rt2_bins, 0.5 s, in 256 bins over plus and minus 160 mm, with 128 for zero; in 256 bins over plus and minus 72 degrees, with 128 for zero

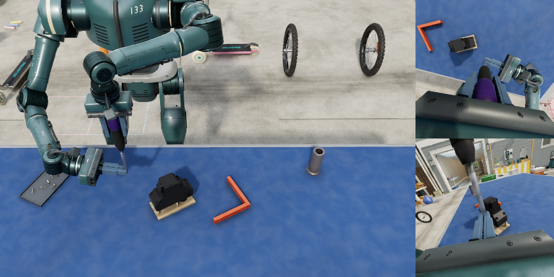R 510 25 150, 4 99 -14, 100 -4 0, 0. L 512 35 319, 1 1 -100, 7 -100 0, 35. Base. Camera 1233 290 1035, -69 -1 -72, 0 100 -1

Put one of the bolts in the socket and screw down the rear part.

0 128 128 128 128 128 128 233 128 128 128 128 128 128 255 128 128 128
